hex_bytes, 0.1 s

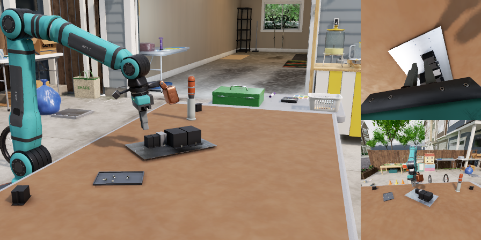R -136 375 1388, 12 99 4, -32 0 95, 17. Camera 475, 0 25 97, 100 0 0

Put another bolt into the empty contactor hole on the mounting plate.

84278E7FB8207A98D5DFC
